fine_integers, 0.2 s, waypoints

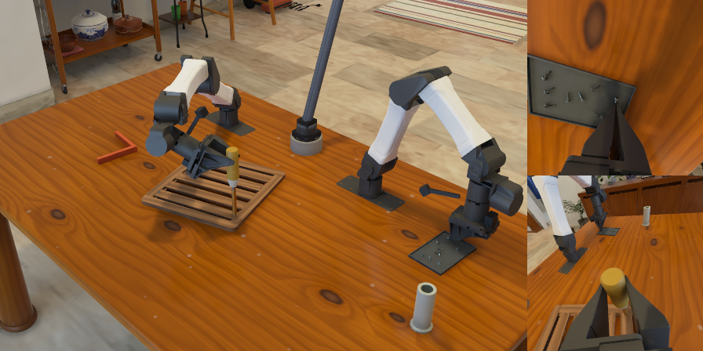R 412 126 192, -39 82 -41, 90 43 0, 31. L 92 587 15, 0 -1 -100, -100 -5 0, 1. Camera 1321 1198 1026, -58 -61 -54, -72 69 -2
41220,12608,19154,-11003,-17519,-7174,3116,9203,58662,1509,22758,-21591,81,147

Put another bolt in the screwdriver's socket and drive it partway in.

41266,12538,19018,-11007,-17538,-7177,2128,9514,58564,3783,22919,-21464,56,0
